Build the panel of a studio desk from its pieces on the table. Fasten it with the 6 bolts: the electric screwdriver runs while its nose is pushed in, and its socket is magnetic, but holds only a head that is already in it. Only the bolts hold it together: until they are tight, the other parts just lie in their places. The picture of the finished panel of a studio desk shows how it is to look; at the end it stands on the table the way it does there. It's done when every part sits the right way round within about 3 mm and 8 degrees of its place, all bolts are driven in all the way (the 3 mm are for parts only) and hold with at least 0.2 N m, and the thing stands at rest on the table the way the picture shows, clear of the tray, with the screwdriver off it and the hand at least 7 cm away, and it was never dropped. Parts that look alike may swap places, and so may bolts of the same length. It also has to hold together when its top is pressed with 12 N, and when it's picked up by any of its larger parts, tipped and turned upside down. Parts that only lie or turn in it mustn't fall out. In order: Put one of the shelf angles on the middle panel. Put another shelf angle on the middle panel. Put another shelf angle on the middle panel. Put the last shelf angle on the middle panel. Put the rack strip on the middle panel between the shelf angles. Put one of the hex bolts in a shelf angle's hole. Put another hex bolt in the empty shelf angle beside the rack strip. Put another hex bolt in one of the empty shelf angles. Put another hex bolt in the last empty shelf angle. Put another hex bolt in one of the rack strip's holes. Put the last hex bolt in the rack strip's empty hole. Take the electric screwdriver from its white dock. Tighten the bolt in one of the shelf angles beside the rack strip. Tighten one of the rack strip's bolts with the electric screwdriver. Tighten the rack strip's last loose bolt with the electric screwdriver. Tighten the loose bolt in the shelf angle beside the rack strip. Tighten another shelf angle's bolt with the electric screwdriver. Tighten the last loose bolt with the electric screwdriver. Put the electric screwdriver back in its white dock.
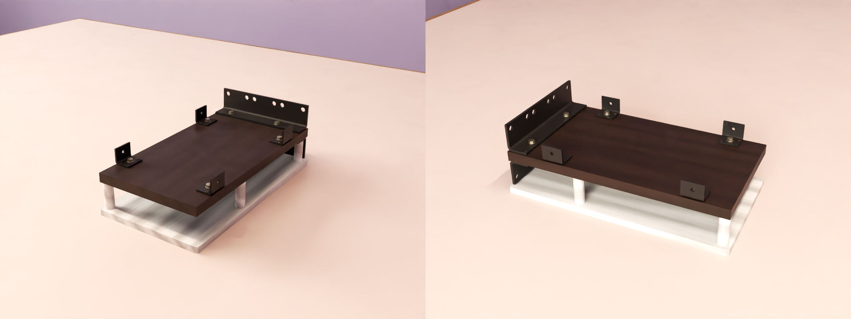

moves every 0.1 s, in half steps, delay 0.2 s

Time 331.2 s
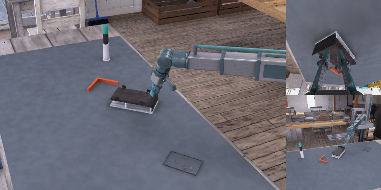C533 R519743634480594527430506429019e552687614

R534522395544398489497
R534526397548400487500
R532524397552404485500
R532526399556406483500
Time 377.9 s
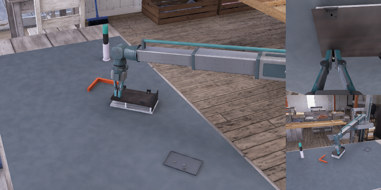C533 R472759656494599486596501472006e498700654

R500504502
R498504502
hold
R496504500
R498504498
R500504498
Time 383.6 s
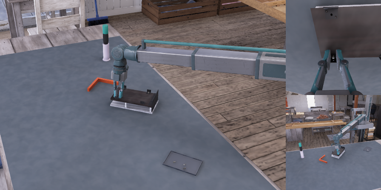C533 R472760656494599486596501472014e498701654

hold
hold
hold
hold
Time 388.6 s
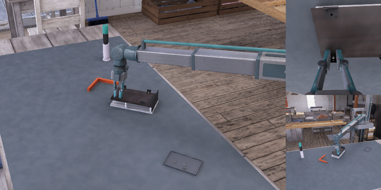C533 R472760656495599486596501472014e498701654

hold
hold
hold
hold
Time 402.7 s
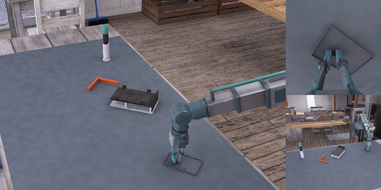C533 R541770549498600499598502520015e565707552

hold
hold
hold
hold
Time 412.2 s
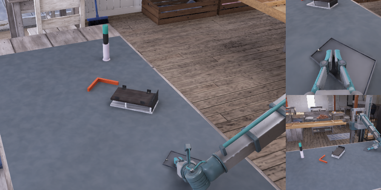C533 R543771545479541588597500523006e574737505

R483476534487512524500
R471476555479520536500
R462478577469530551500
R454480591463538559500
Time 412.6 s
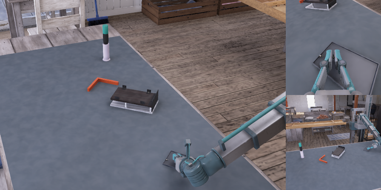C533 R541768549479544587598510519006e573733508

R448482599461544563500
R446486603461548563500
R444486603461550563500
R444486605461552561500
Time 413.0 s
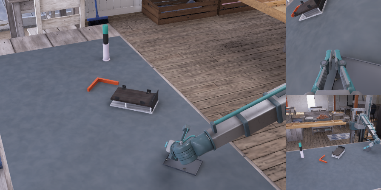C533 R533764564481556581590544491006e566725523

R444486603461554559500
R446486603461558557500
R448484603463560555500
R450482605463564551500
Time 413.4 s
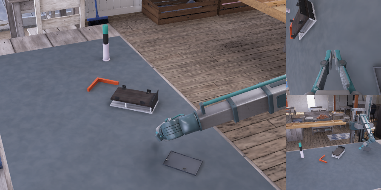C533 R524762580484566573565563458006e557717543

R448480607465564549500
R448480607465568547500
R446482607467570545500
R446484607467572543500
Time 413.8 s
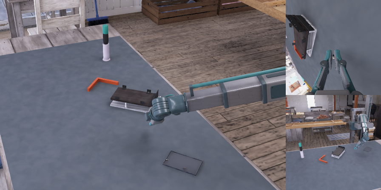C533 R514759600487578561516562423006e547710563

R446486607467572539500
R446486607467574537500
R448484607469576533500
R448484607471578531500
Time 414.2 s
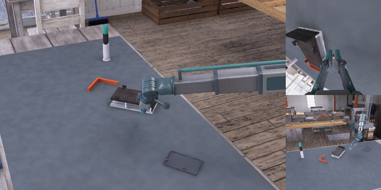C533 R505756619491587549467543416006e536703585

R448484607471578527500
R448484607473580525500
R448486607472582523500
R448488605472582521500
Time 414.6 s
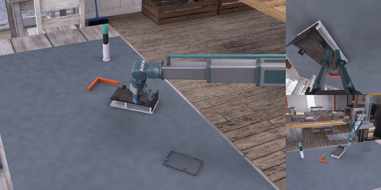C533 R496753638494593535426520436006e524698608

R448488607472584517500
R446486605474584513500
R450490603476580509500
R454496593480574506500
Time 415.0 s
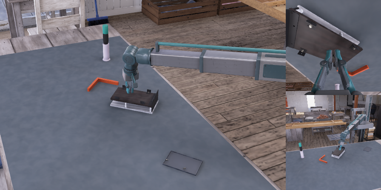C533 R487751656497598521402502478006e513693632

R464502575484560504500
R473506553488544502500
R485510530494524500500
R492510514
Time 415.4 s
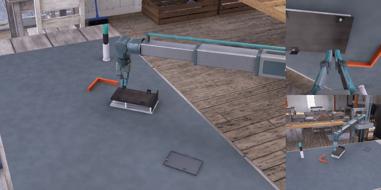C533 R479750671500600509402499520006e502691654

R498506504500504500500
hold
hold
hold
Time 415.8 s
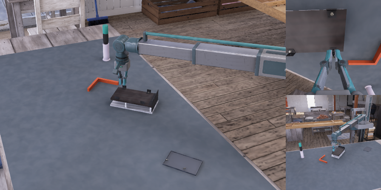C533 R478751674501600507404499528006e499693659

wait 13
R500502500
R500504500
R500508500
R500514500
R500522498
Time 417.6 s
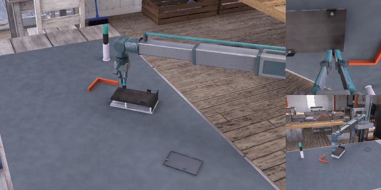C533 R478752674501600507404499528006e499693659

R500528498502502498500
R500530498
R500526498
R500520500
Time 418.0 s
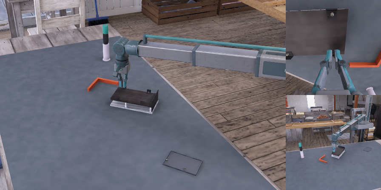C533 R478756674502600508404499528006e499696659

R500514500
hold
hold
hold
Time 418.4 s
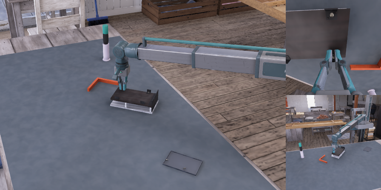C533 R478759674502600508404499529006e499699658

hold
hold
hold
hold
hold
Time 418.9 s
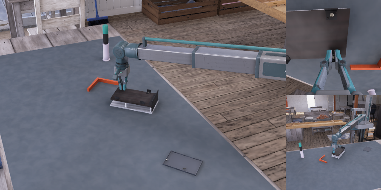C533 R478759674502600508404499529006e499699658

hold
R500504504
R502504506
R502504508
R500504506
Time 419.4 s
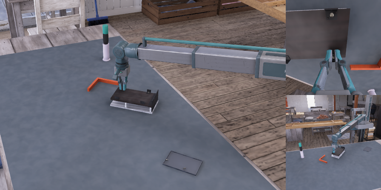C533 R478759674502600508404499529006e499699658

R498502502
hold
R500500498
hold
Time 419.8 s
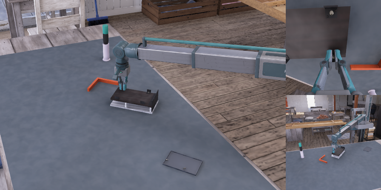C533 R478759675502600508404500529006e499700659

R502500498
hold
R502500502
hold
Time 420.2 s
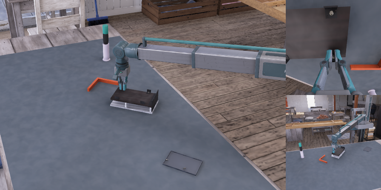C533 R478759674502600508404500529006e499700659

R500502502
R500502500
hold
hold
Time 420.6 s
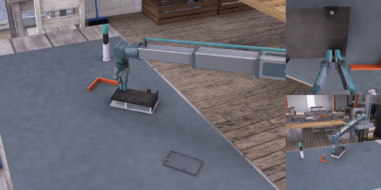C533 R478759674502600508404499529006e499700659

hold
hold
hold
hold
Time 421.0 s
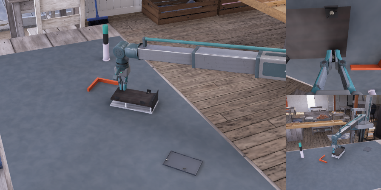C533 R478759674502600508404499529006e499700659

R500502500
R502504500
hold
R502504502
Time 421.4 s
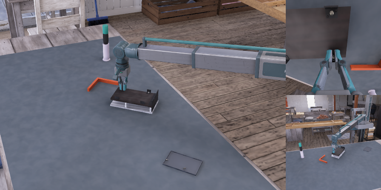C533 R478760674502600508404499529006e499700659

R500504502
hold
hold
R500502500500500500508
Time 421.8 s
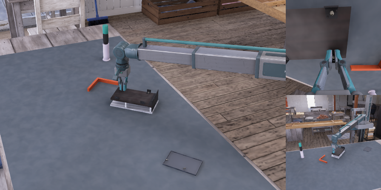C533 R478760674502600508404499529006e499700659

hold
hold
hold
hold
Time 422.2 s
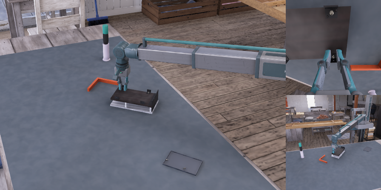C533 R478760675502600508404499529014e499700659

hold
hold
hold
hold
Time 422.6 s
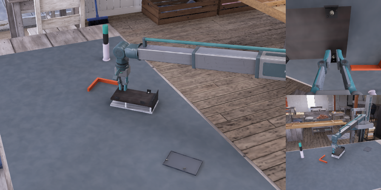C533 R478760675502600508404499529014e499700659

hold
hold
hold
hold
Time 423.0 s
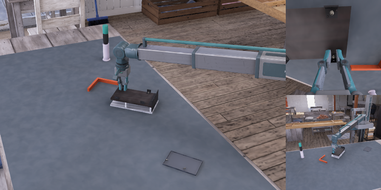C533 R478760675502600508404499529014e499700659

hold
hold
hold
hold
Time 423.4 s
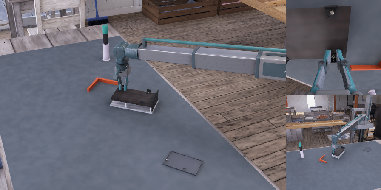C533 R478760675502600508404499529014e499700659

hold
hold
hold
hold
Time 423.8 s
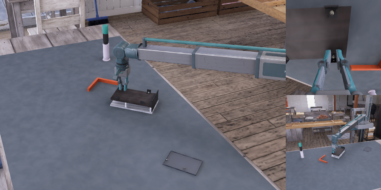C533 R478760675502600508404499529014e499700659

hold
hold
hold
hold
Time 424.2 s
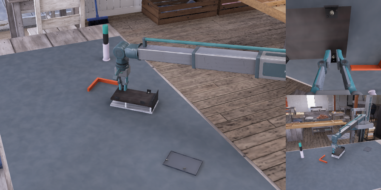C533 R478760675502600508404499529014e499700659

hold
hold
hold
hold
hold
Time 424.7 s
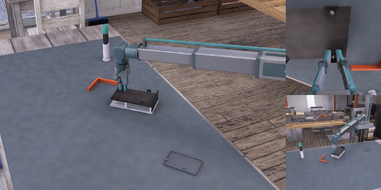C533 R478760675502600508404499529014e499700659

hold
hold
hold
hold
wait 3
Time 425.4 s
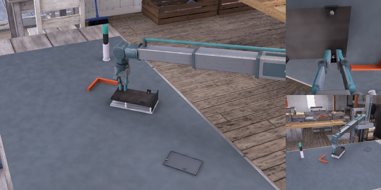C533 R478760675502600508404499529014e499700659

hold
hold
hold
hold
